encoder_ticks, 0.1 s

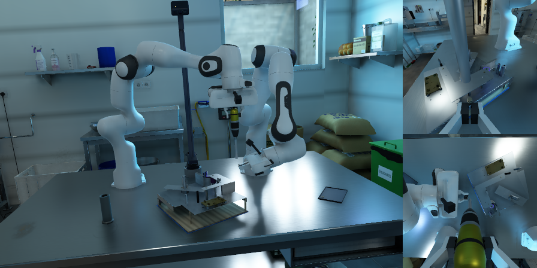R joints 37 14 22 92 -8 73 61, 419 168 394, 5 1 -100, 0 -100 -1, 35. L joints -46 15 44 150 73 69 18, 422 191 162, -9 -96 -27, -99 11 -8, 3. Camera 1630 -83 572, -98 9 -20, 10 99 -6
2465,2210,2301,3099,1959,2879,2737,35,1524,2214,2549,3754,2878,2832,2250,3

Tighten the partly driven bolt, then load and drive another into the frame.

2466,2209,2301,3098,1958,2880,2738,24,1531,2226,2550,3750,2890,2841,2294,5
